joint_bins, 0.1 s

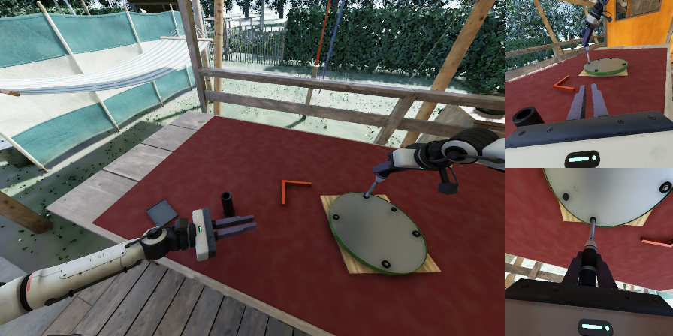R joints 106 61 -124 87 -100 40 -146, 628 -418 170, 57 0 -82, 0 100 -1, 31. L joints 16 53 -56 110 -36 15 -105, 413 37 109, 41 -89 -20, -91 -42 0, 15. Torso joints 380. Base. Camera 153 7 594, 72 7 -69, 9 -100 0

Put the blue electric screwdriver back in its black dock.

131 127 131 129 132 134 136 0 129 128 127 127 128 128 129 29 128 128 128 128
